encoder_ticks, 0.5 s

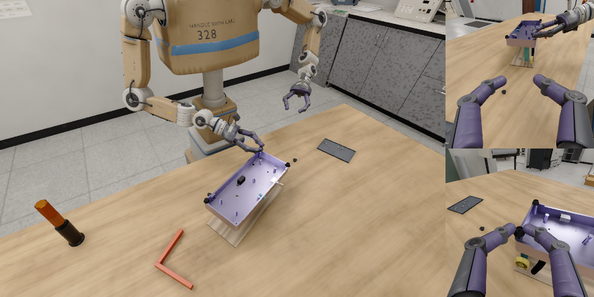R joints 7 20 -46 96 0 -15 110, 440 -35 164, 73 61 -31, 65 -76 0, 10, tips 0 -14 146, 0 12 147. L joints 11 69 -66 109 11 17 132, 338 222 191, 55 -78 -31, -82 -57 0, 39, tips 0 28 146, 0 -28 147. Torso joints 606. Base. Camera 911 -445 717, -65 35 -68, 49 87 -2
2126,2279,1527,3139,2046,1880,3298,10,0,-14,146,0,12,147,2173,2839,1293,3293,2169,2238,3554,39,0,28,146,0,-28,147,606,0,0,2048

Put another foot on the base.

2126,2269,1525,3100,2049,1913,3291,0,0,-12,146,0,8,146,2173,2838,1293,3293,2169,2238,3554,39,0,28,146,0,-27,147,606,0,0,2048
